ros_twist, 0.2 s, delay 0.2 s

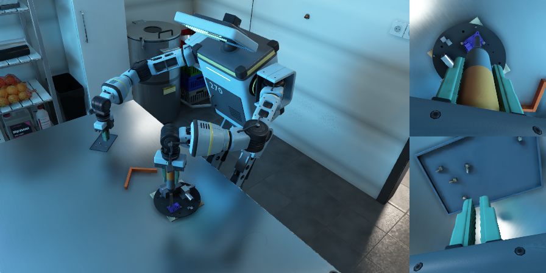R 608 -326 48, 0 0 -100, -83 -56 0, 8. L 608 265 211, 0 0 -100, 65 -76 0, 34. Base. Camera 1127 1029 1113, -53 -60 -60, -77 64 5

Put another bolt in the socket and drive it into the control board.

right_twist: {linear: {x: 0.000, y: 0.000, z: 0.000}, angular: {x: 0.00, y: 0.00, z: 0.00}}
right_gripper: {position: 0.009}
left_twist: {linear: {x: 0.000, y: 0.005, z: -0.045}, angular: {x: 0.00, y: 0.00, z: 0.00}}
left_gripper: {position: 0.000}
cmd_vel: {linear: {x: 0.000, y: 0.000}, angular: {z: 0.00}}
